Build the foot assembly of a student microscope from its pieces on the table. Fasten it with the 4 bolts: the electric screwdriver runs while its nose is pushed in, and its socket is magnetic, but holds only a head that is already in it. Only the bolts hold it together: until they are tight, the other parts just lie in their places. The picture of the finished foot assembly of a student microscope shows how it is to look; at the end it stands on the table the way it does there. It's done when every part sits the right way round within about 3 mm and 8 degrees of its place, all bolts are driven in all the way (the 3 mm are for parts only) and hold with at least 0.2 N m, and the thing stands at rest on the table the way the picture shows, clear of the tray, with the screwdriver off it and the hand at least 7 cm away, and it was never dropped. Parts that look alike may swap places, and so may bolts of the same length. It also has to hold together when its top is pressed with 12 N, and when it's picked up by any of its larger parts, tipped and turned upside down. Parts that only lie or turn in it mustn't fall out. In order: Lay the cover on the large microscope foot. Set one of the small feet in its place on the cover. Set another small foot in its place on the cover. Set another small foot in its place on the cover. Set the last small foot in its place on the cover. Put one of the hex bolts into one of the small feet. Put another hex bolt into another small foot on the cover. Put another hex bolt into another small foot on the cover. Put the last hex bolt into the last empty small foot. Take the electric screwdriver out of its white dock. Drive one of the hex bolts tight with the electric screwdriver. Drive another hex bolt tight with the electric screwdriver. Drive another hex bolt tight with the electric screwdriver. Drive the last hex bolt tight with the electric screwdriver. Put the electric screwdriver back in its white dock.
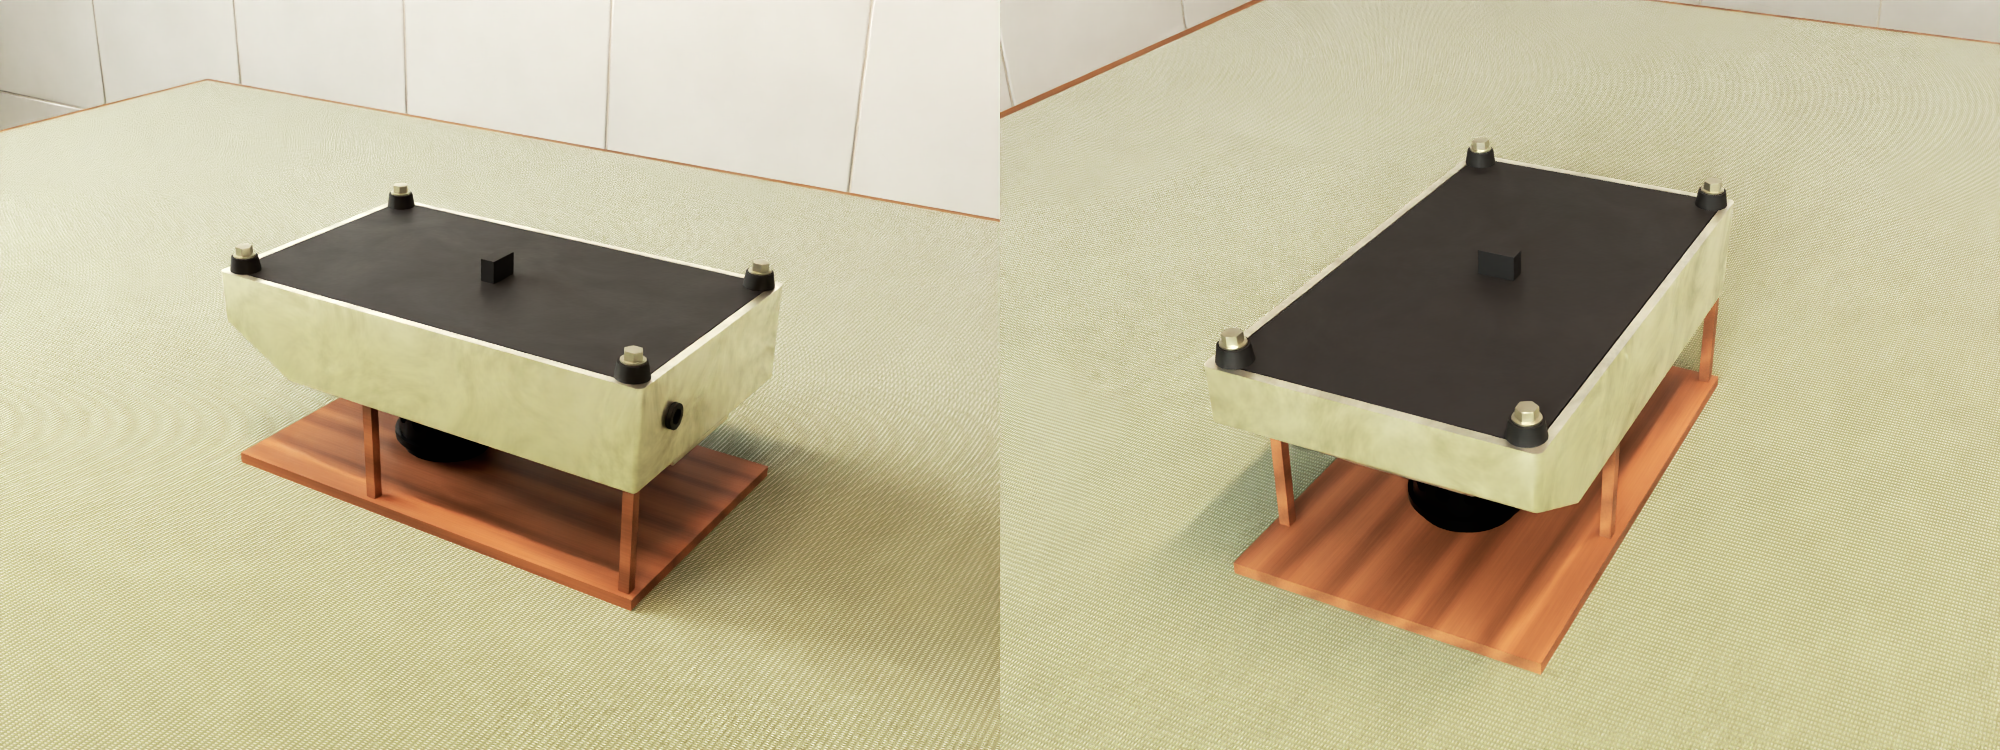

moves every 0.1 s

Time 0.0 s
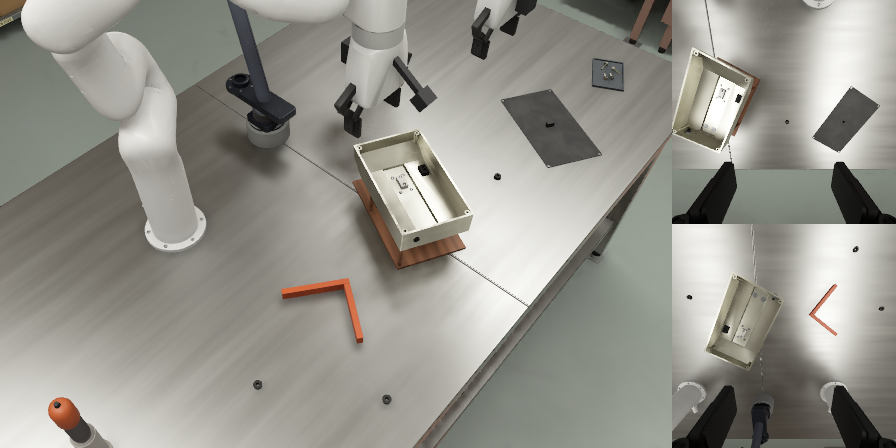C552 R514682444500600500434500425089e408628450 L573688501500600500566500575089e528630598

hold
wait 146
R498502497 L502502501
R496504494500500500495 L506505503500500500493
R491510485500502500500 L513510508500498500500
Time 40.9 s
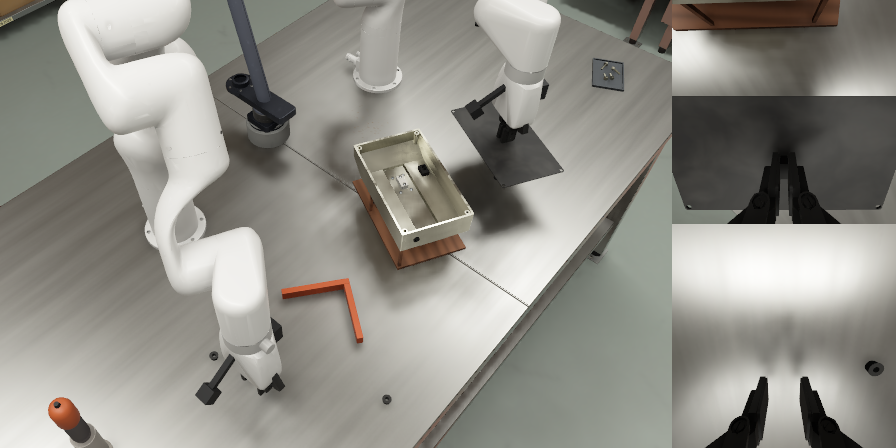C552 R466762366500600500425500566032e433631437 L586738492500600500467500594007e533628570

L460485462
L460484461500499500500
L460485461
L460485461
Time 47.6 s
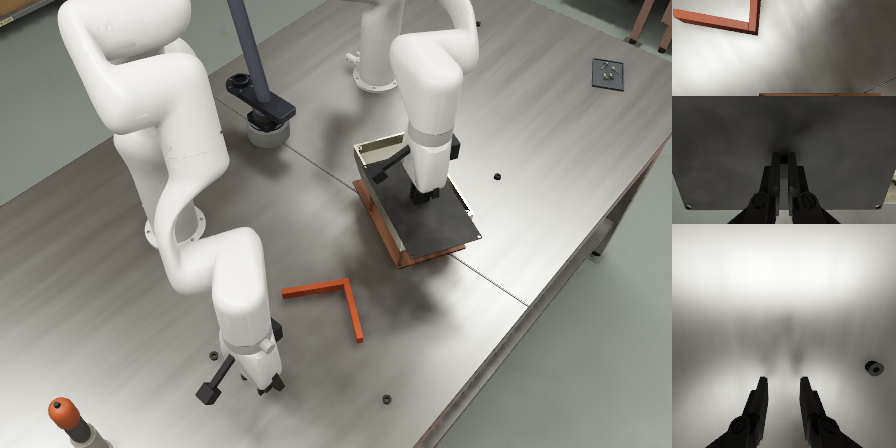C552 R466762366500600500425500566032e433631437 L539731445500600500465500594007e524635545

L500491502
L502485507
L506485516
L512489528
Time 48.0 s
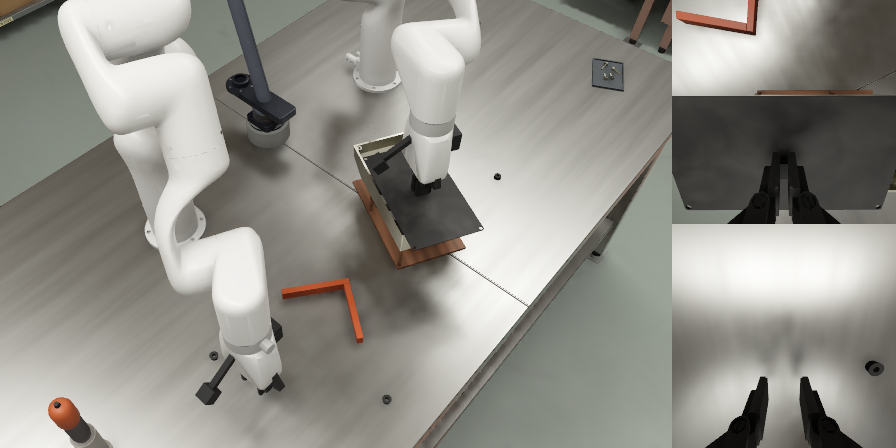C552 R466762366500600500425500566032e434631437 L540727448500600499465501594007e525633549

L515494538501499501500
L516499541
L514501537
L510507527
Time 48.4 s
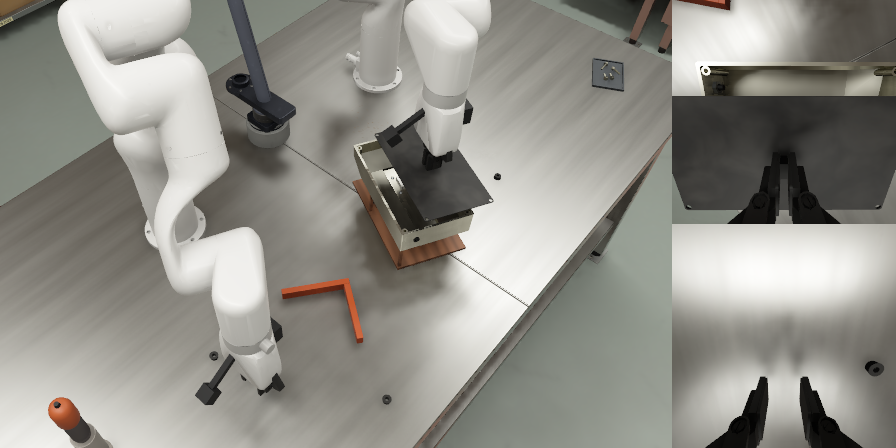C552 R466762366500600500425500566032e434631437 L546726464499600500465500594007e528629563

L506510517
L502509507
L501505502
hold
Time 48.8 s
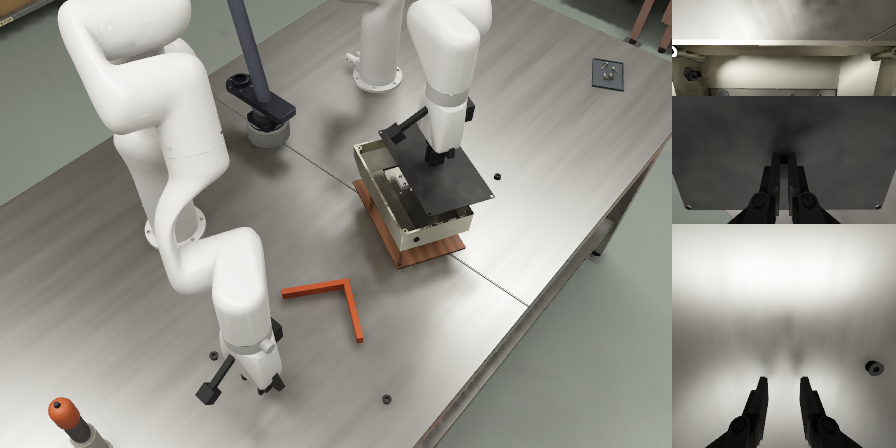C552 R466762366500600500425500566032e434631437 L548730468499600500465500594007e528628565

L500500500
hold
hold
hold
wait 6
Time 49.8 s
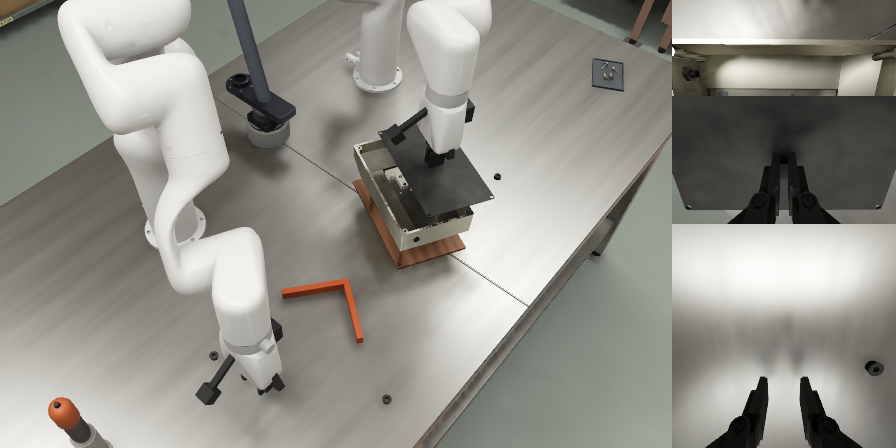C552 R466762366500600500425500566032e433631437 L548731468499600500465500594007e528628564

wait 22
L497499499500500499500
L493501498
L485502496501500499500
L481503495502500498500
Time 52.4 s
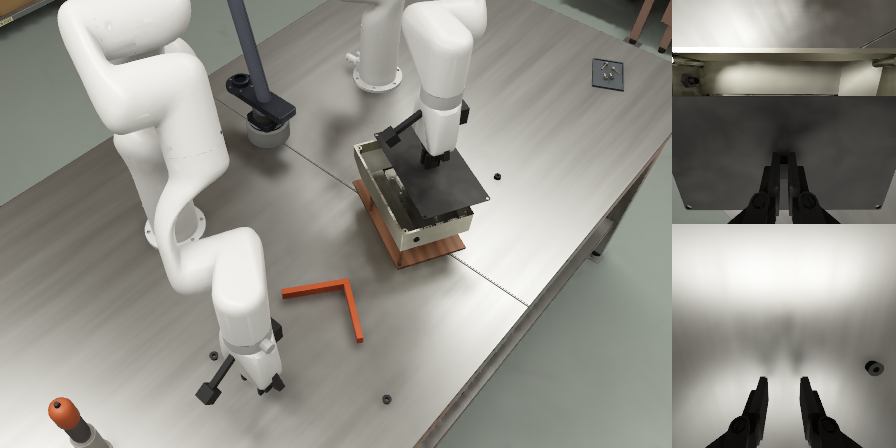C552 R466762366500600500425500566032e433631437 L545732467500600501464499593007e528629564

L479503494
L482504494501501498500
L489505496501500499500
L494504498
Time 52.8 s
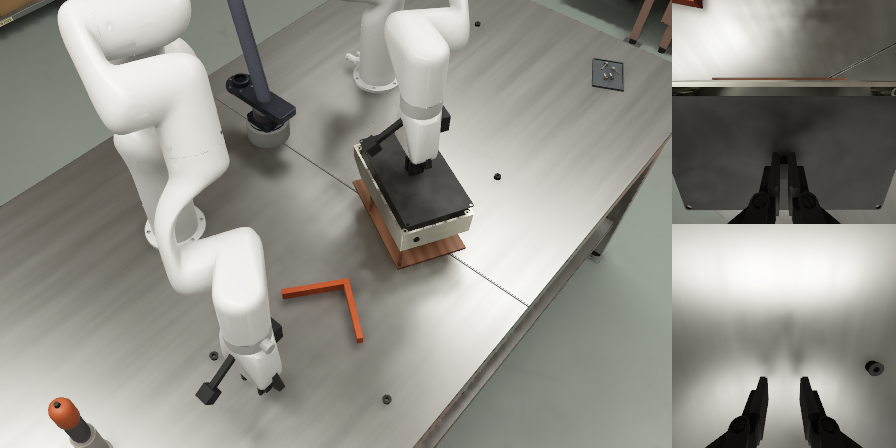C552 R466762366500600500425500566032e434631437 L537734465503600503465498594007e526629560

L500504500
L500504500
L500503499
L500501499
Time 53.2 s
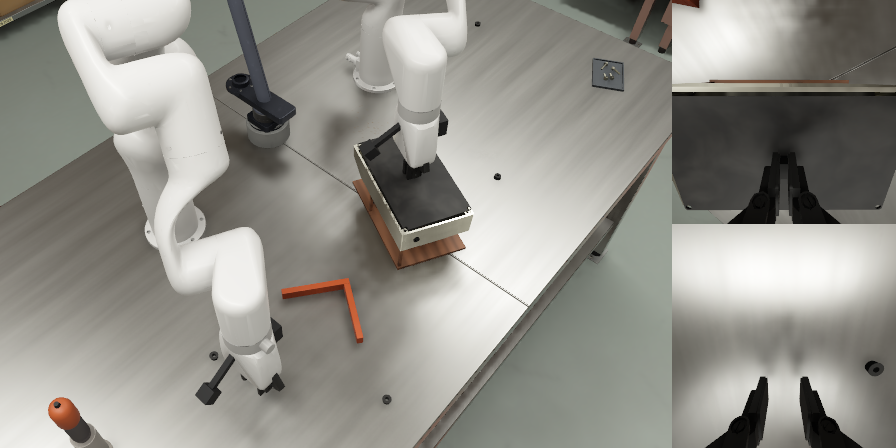C552 R466762366500600500425500566032e433631437 L537736465503600503465498594007e526629559

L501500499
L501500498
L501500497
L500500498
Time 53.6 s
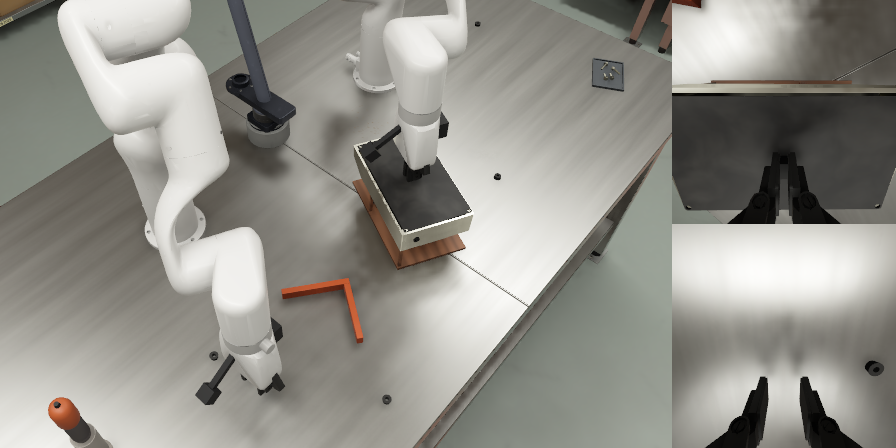C552 R466762366500600500425500566032e433631437 L537737464503600502465499594007e526630558

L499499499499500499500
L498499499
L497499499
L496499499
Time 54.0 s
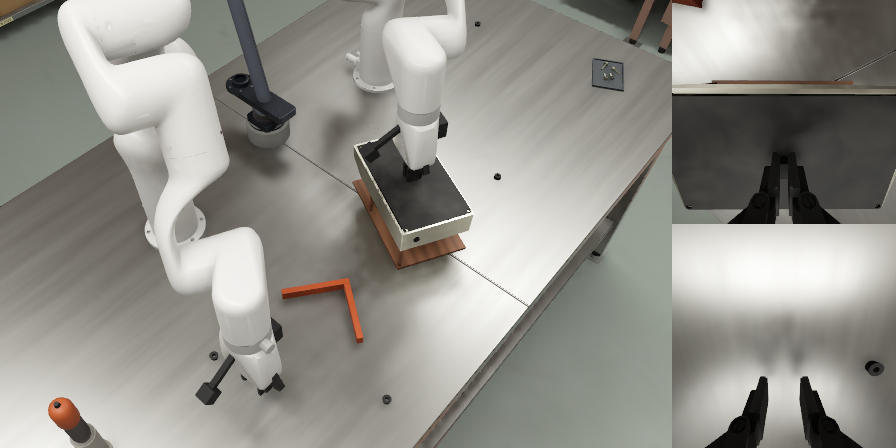C552 R466762366500600500425500566032e433631437 L537737464503600502464500593007e526630559

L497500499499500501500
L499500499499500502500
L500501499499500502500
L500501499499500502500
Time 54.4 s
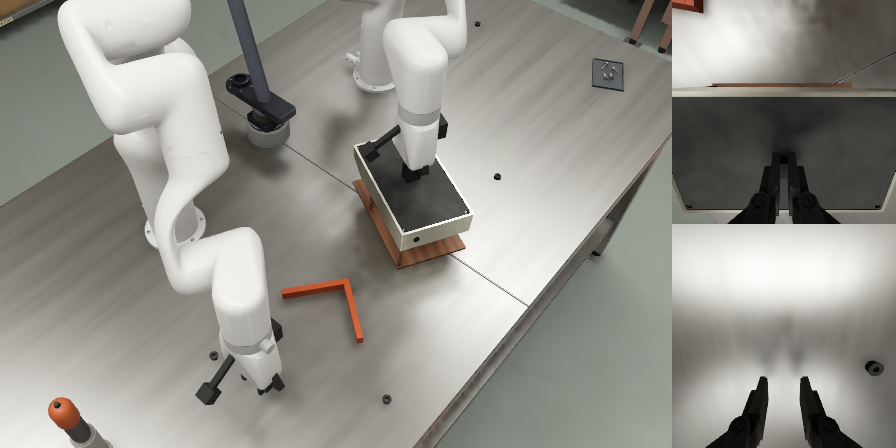C552 R466762366500600500425500566032e433631437 L536737464501600501465500594007e526630559

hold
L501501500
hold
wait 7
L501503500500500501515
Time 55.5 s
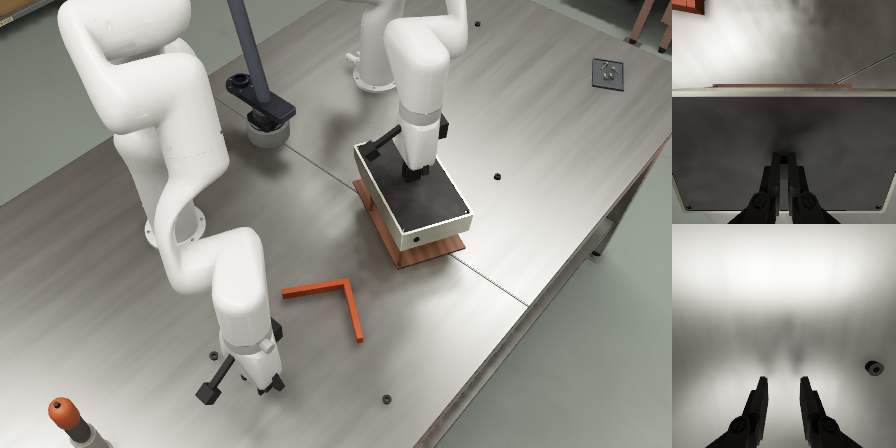C552 R466762366500600500425500566032e433631437 L537737464500600500465500594007e526630559

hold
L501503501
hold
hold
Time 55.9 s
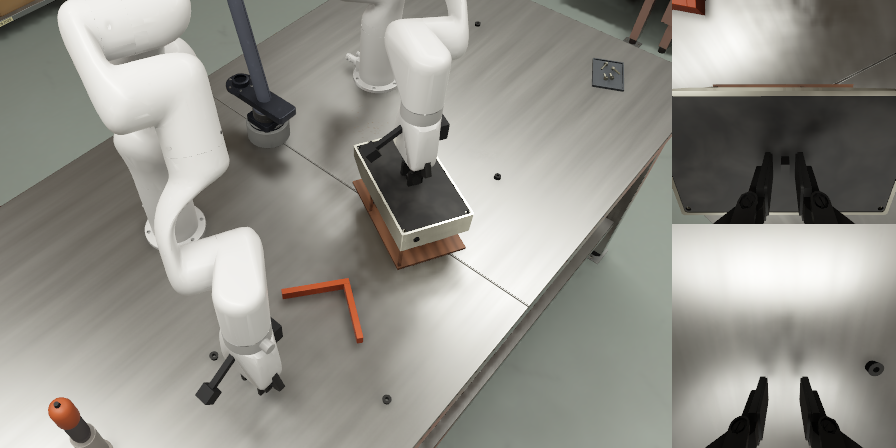C552 R466762366500600500425500566032e433631437 L537738464499600500465500594022e526630559

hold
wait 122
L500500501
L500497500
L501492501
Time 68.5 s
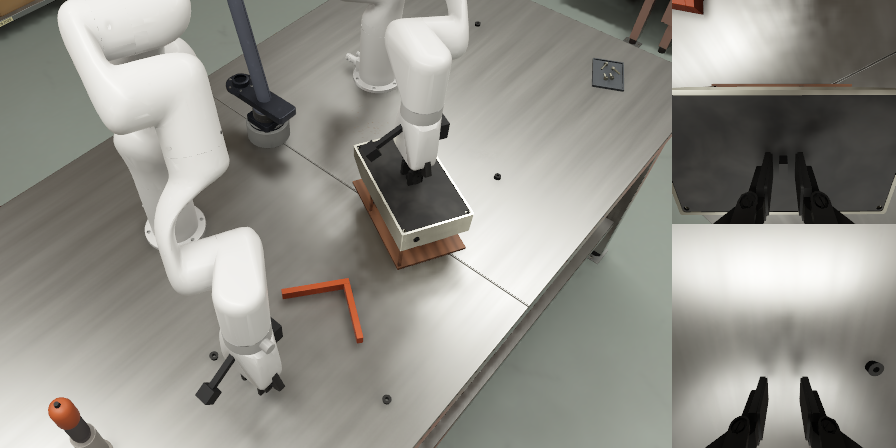C552 R466762366500600500425500566032e433631437 L537737464499600500465499594022e526630559

L504481502499499500500
L510475508499498500500
L521476518500496500500
L530483529501493500500
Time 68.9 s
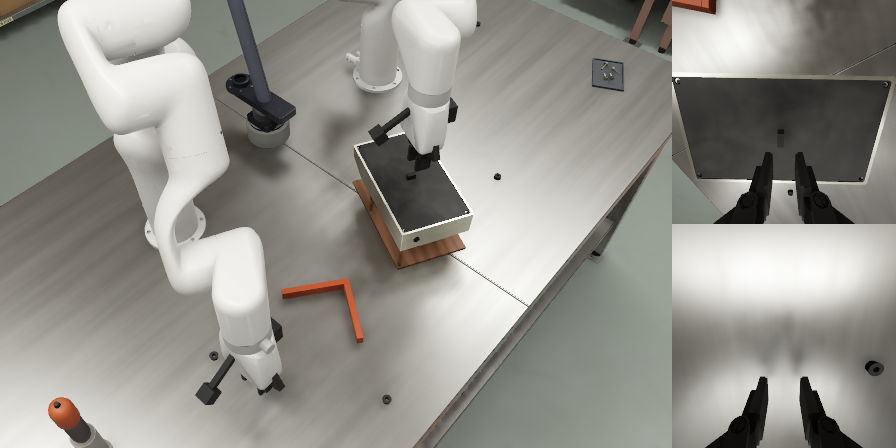C552 R466762366500600500425500566032e434631437 L541729468500600499462500593022e528628567

L536486535501488500500
L535488535500485500500e507499534
L535492536500483500500
L534493534501482500500
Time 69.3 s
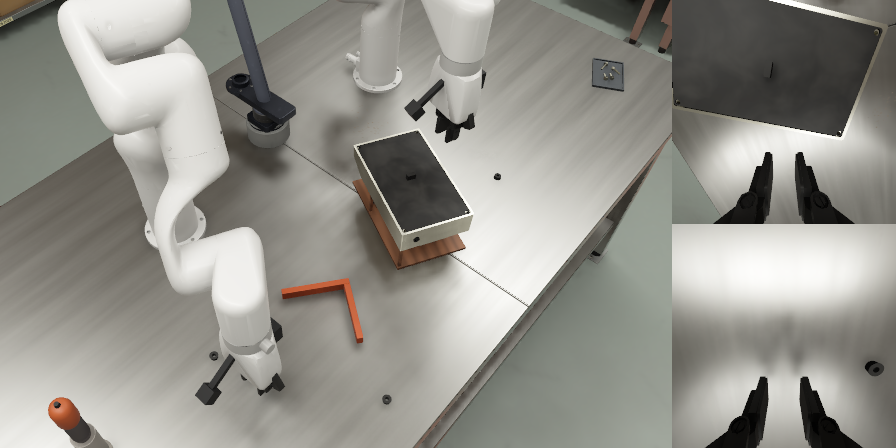C552 R466762366500600500425500566032e434631437 L556724483500600499444501583022e530628581

L534494533501481500500
L535493532500481500500
L535493534501481500500
L533493534501482500500
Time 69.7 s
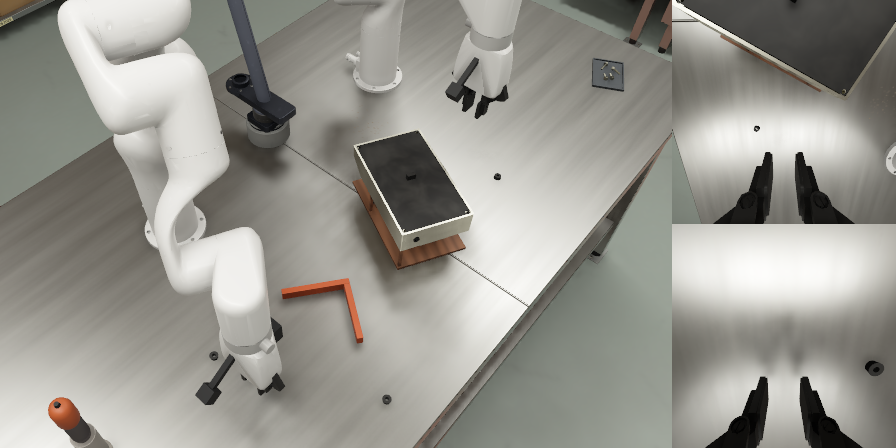C552 R466762366500600500425500566032e433631437 L571721497500600499423500564022e529629591

L531494533501482500500
L532495532500481500500
L533494532500481499500
L534494533501481500500e496503509
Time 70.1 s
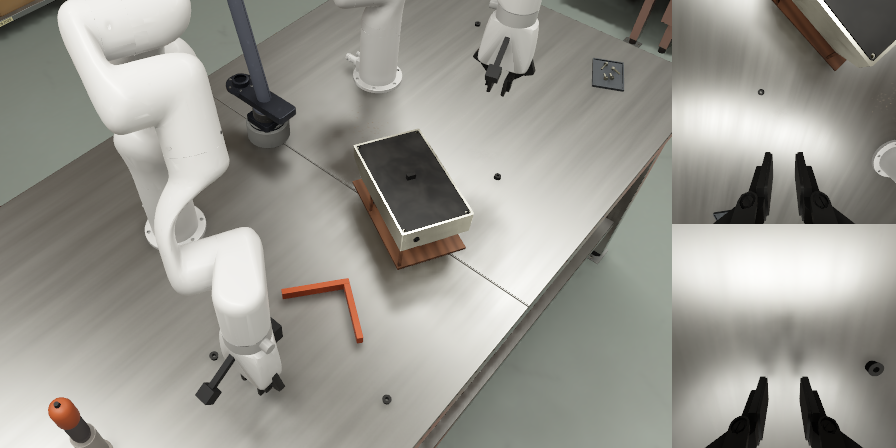C552 R466762366500600500425500566032e433631437 L584719511500600499409500541022e527630597

L533494532501481500500
L533494532500481500500
L534494533500481499500
L534496533501481500500
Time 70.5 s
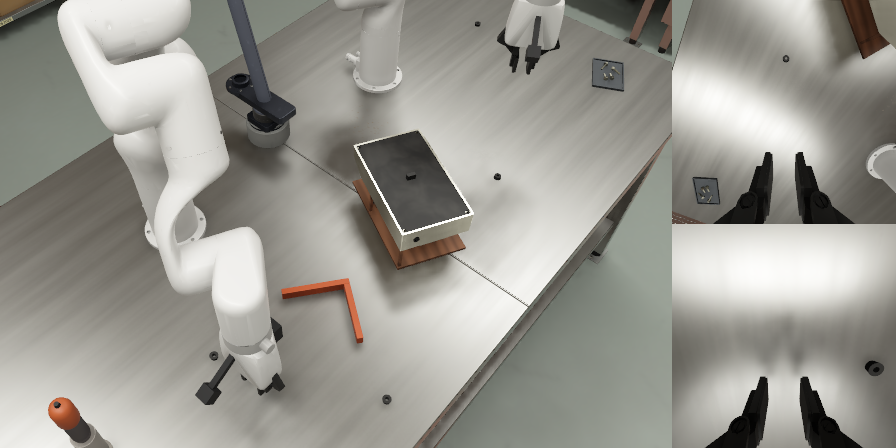C552 R466762366500600500425500566032e433631437 L599716524500600499401500515022e525631599

L533497533501482500500
L534497534500482500500
L534497534500481500500
L535498534501481500500
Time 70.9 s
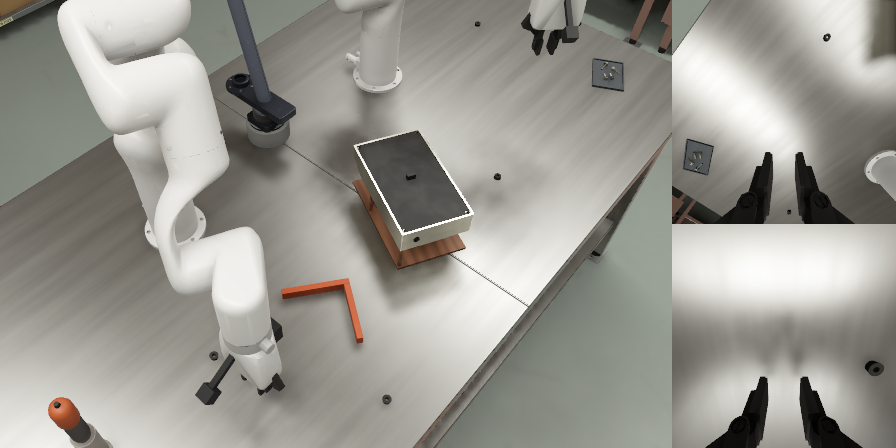C552 R466762366500600500425500566032e433631437 L613715538499600499401499488022e525630595

L537498535501483499500
L535501535500487499500
L534504534500490500500
L529510529500494500500
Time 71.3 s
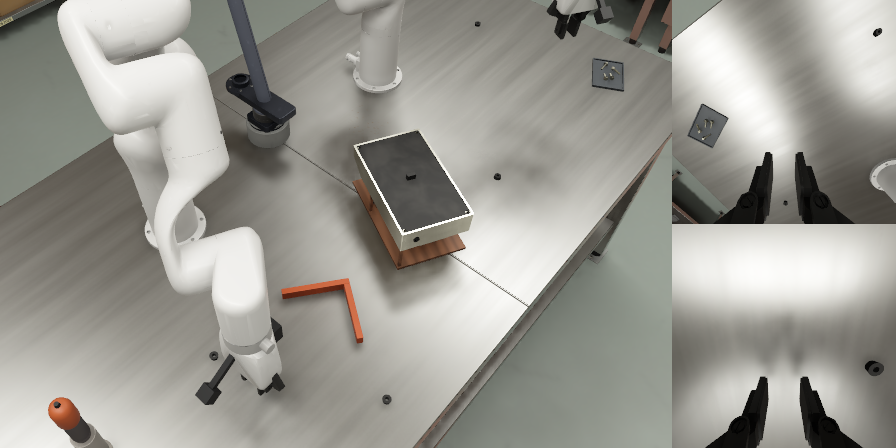C552 R466762366500600500425500566032e433631437 L628715553500600500406499467022e530628588

L518516517
L510518510500498499500
L503514501
L500508500
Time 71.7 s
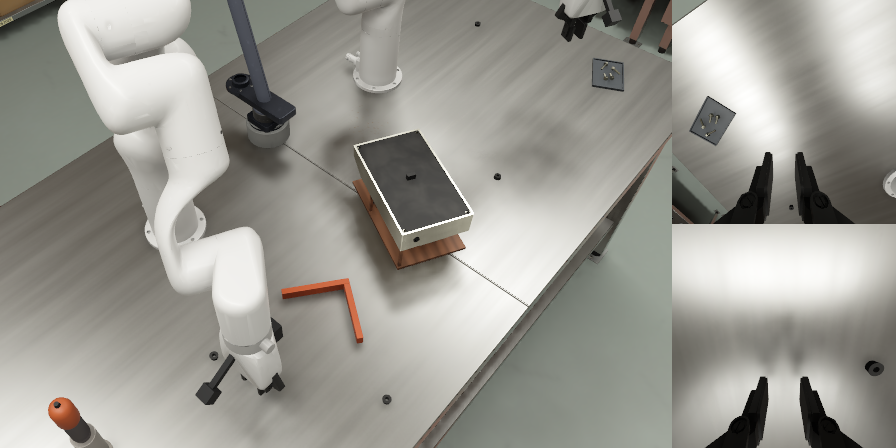C552 R466762366500600500425500566032e434631437 L633721558500600500407500464022e534628582

hold
L500501500
hold
L500500500
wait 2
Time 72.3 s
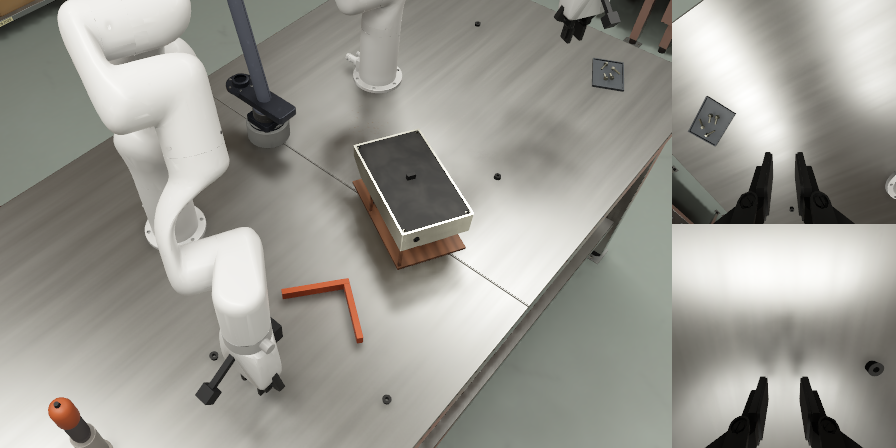C552 R466762366500600500425500566032e433631437 L633722558500600500407500465022e534628582

hold
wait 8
R499499501
R496498503500501500500
R492496506499506501500
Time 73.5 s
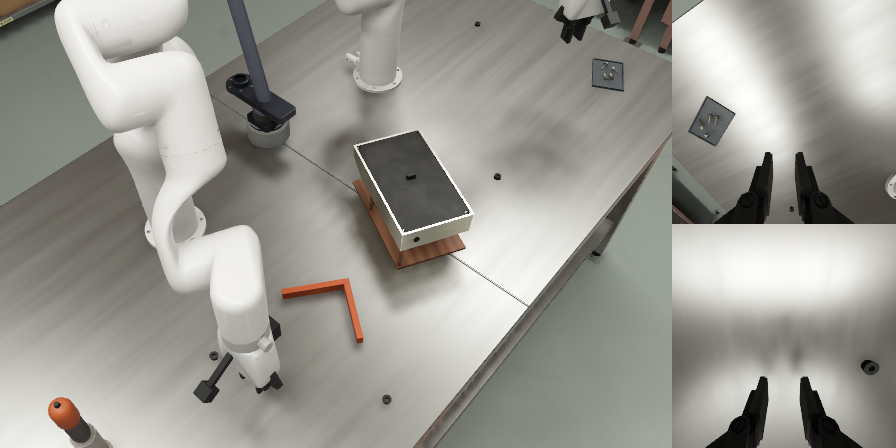C552 R465761367500600500426500568032e432631437 L633722558500600500406500465022e534628582

R489494508498512502500
R486493511497518503500
R483494512497523504500
R482495514497526505500
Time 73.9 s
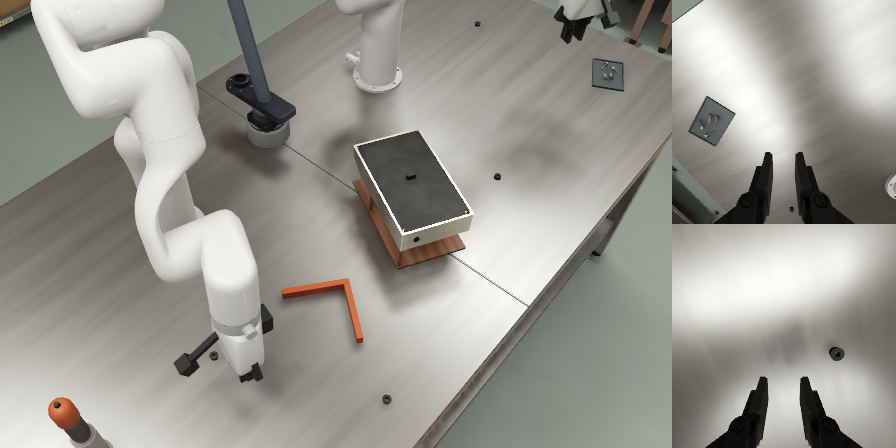C552 R459758372494600496448500585032e424629441 L633722558500600500407500465022e534628582

R481496514498526505500
R481496514498526505500
R483497514499526505500
R486501513499521505500
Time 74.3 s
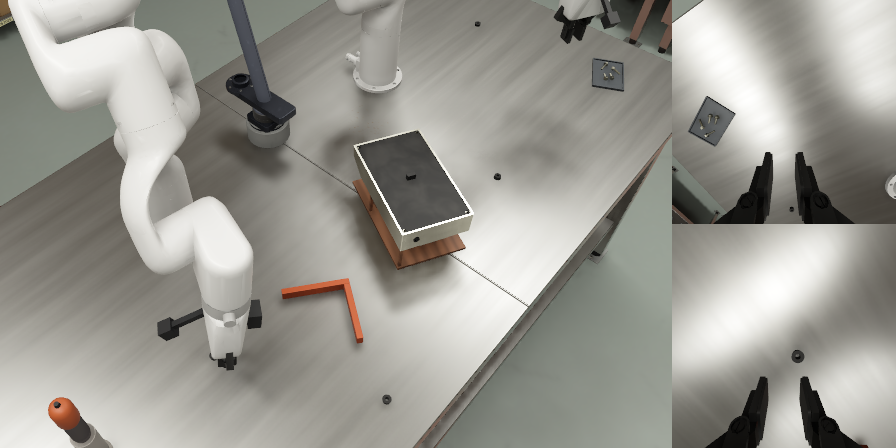C552 R451757378486599497483500599032e416628444 L633722558500600500406500465022e534628582

R487506511500515504500
R492509507500509502500
R496508502500504501500
R499506500
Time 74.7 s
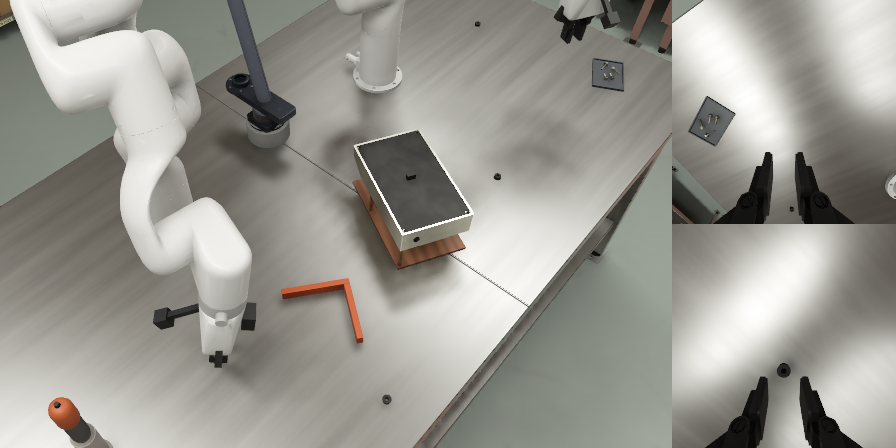C552 R448760380483598499494500600032e417628444 L633722558500600500406500465022e534628582

hold
hold
hold
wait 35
R500502500
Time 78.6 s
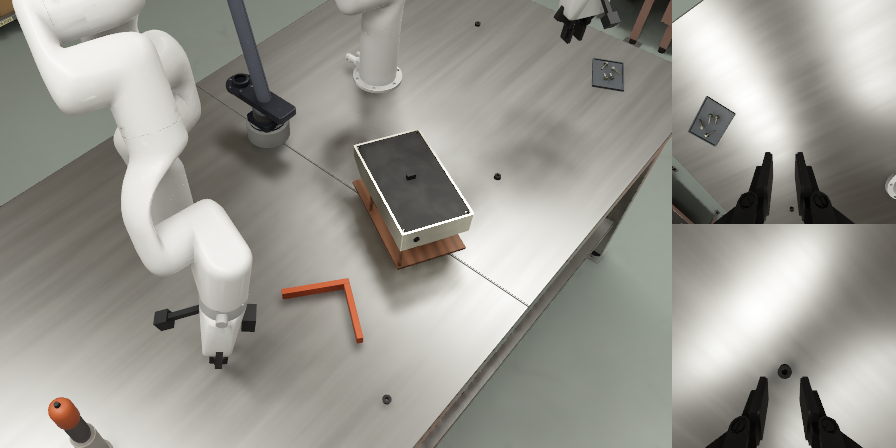C552 R448761380483598499494500600032e418628444 L633722558500600500406500465022e534628582

R500504500
R499505500
R499505500
R499505501
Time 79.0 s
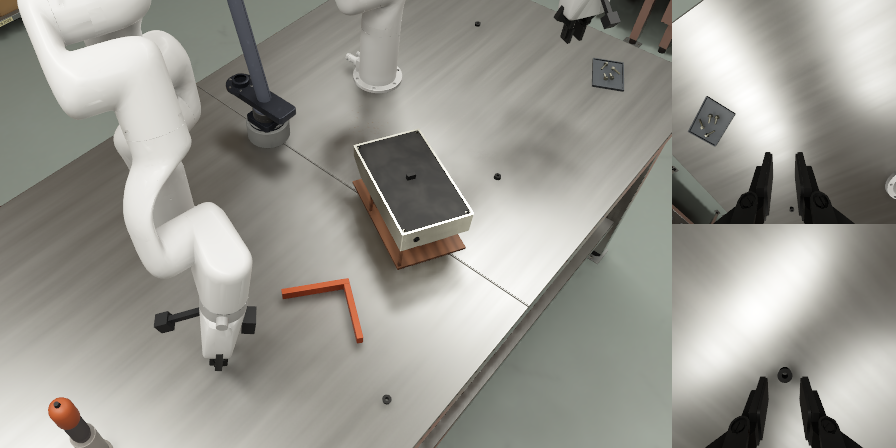C552 R448763380482598499494500600032e420628443 L633722558500600500406500465022e534628582

R500504501
R501504500
R501504499
R501504500
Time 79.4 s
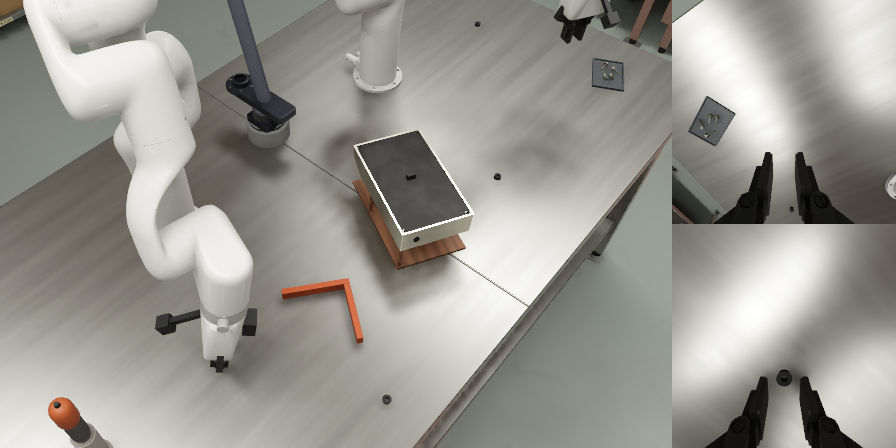C552 R448764380482598499494500600032e422629442 L633722558500600500406500465022e534628582

R501503499
R500504500
R500504500
R500500500
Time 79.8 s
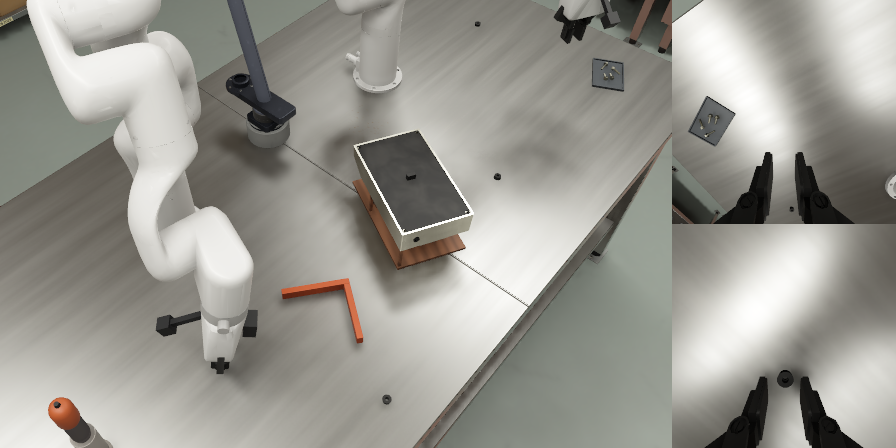C552 R448765380483598499494500600033e423629441 L633722558500600500406500465022e534628582

hold
hold
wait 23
R500500500500500500476
hold
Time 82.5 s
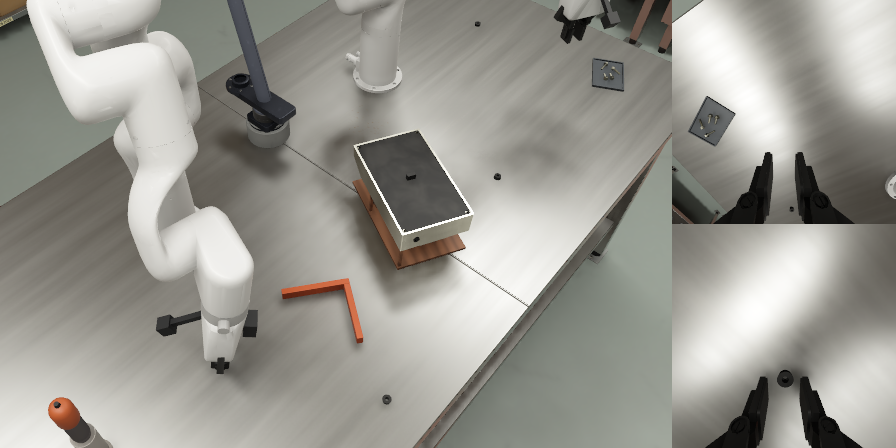C552 R448765380483598499494500600032e423629441 L633722558500600500406500465022e534628582

hold
hold
hold
hold
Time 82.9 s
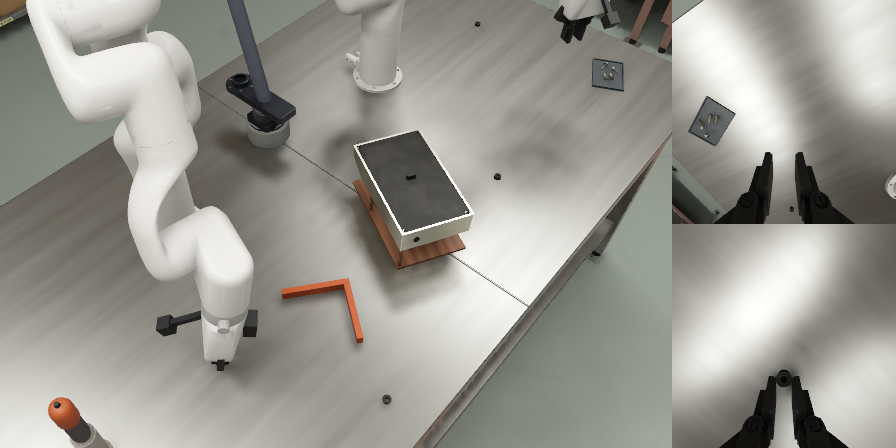C552 R448765380483598499494500600016e423629441 L633722558500600500406500465022e534628582

hold
hold
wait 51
R500499500
R500494500500500498500
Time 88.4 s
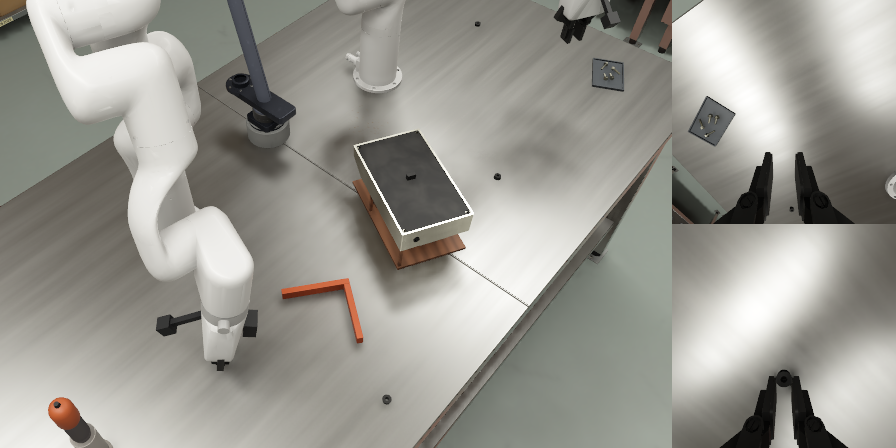C552 R448765380483598499494500600015e423629441 L633722558500600500406500465022e534628582

R500489500501499493500
R500488499502498484500
R500490500502497477500
R500492500502496472500
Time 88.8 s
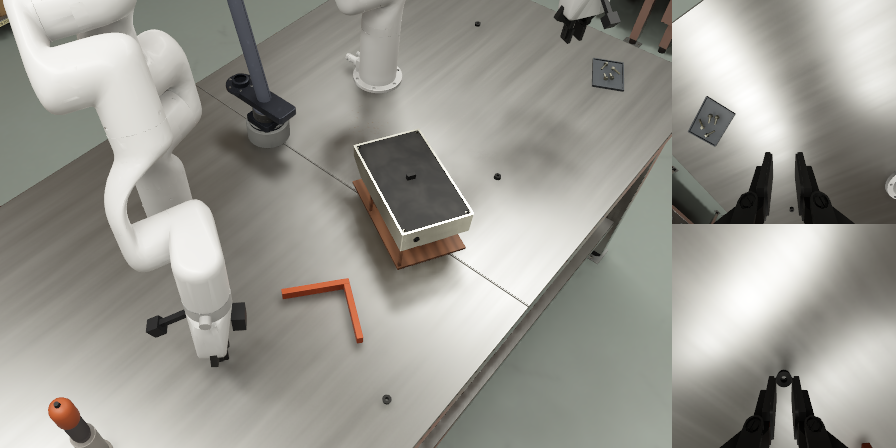C552 R448761380503600501491499600015e412628445 L633722558500600500406500465022e534628582

R501494500503496471500
R500496500504496471500e464506494
R500497499504496471500
R500498499504495471500
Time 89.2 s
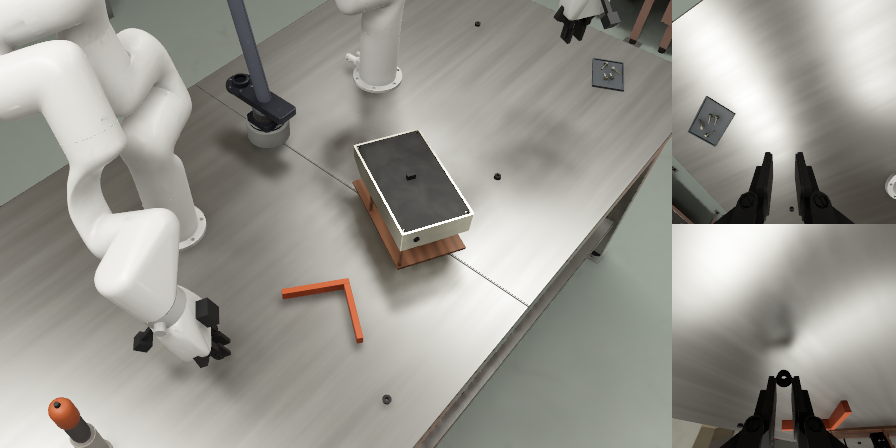C552 R449758380543590507485500599015e397630444 L633722558500600500406500465022e534628582

R499498498505496471500e447523480
R498500498506496471500
R498503499506496472500
R499505499506496473500
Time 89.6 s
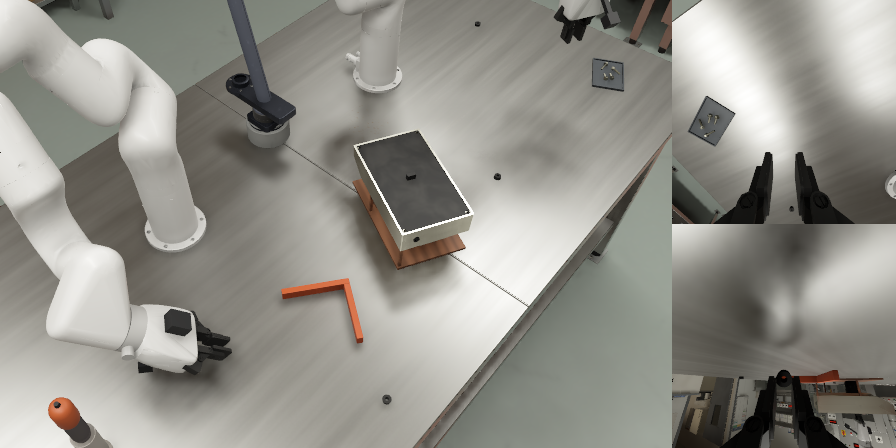C552 R449758379576563517478500598015e374643435 L633722558500600500406500465022e534628582

R499506499506496476500
R499508500505497483500
R499508500503498490500
R500504499
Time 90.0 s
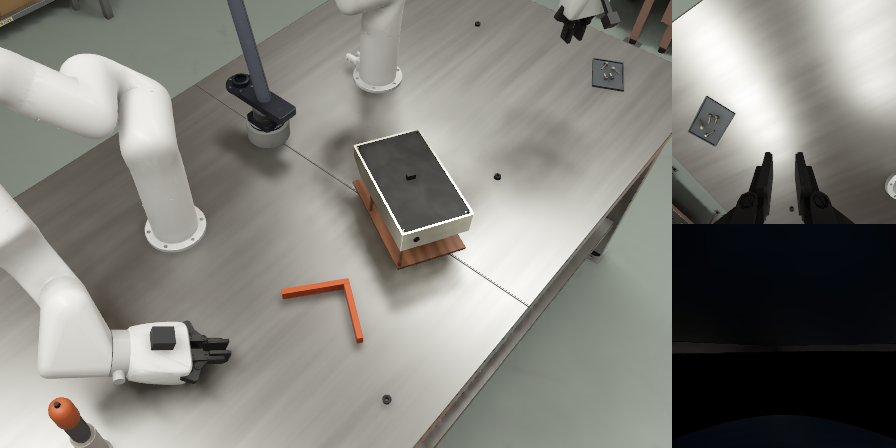C552 R449761379589539524474500597015e360659428 L633722558500600500406500465022e534628582

hold
hold
hold
R500500500
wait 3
R500501500
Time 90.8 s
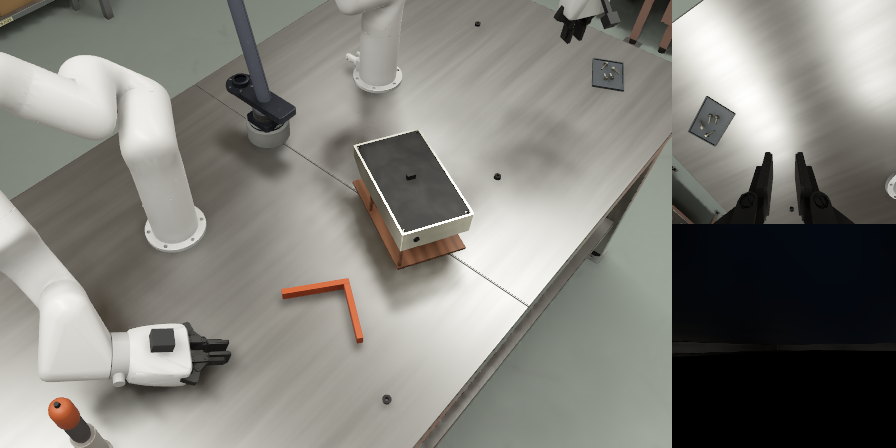C552 R449762379589539524474500597015e360660428 L633722558500600500406500465022e534628582

R500502500
R500504500
R500504500
R500504500
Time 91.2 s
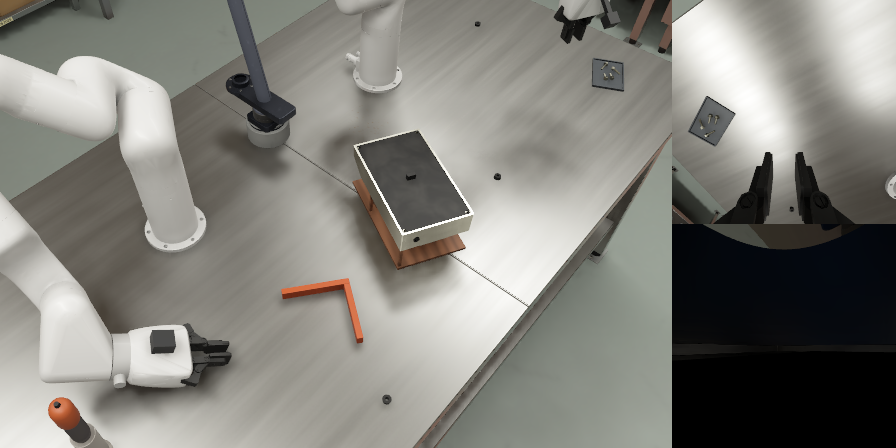C552 R449763379589539524474500597015e360661427 L633722558500600500406500465022e534628582

R500504500
R500500500
hold
hold
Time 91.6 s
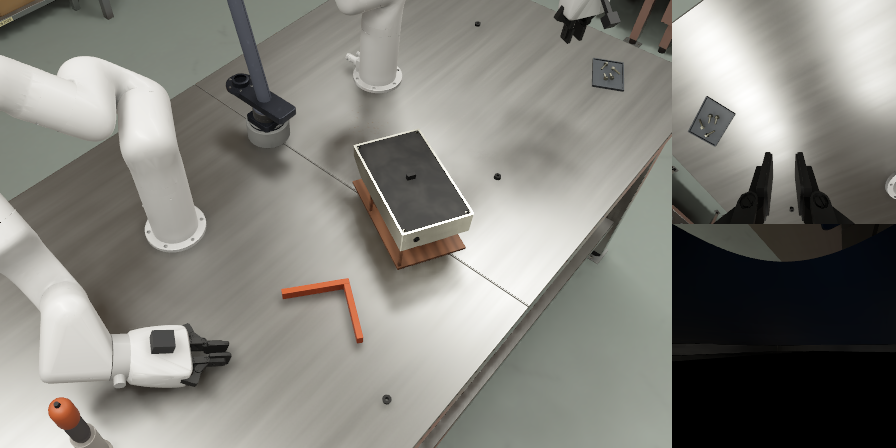C552 R449763379589539524474500597015e359661427 L633722558500600500406500465022e534628582

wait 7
R500500500500500500515
R500500500500500500513
hold
hold
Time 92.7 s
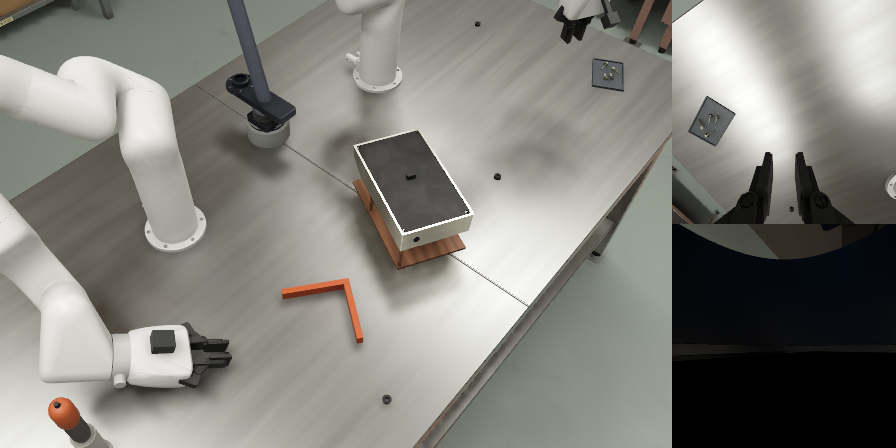C552 R449763379589539524474500597026e359661427 L633722558500600500406500465022e534628582

hold
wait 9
R500500500500500500504
R500499500500500501500
R501497500499500503500
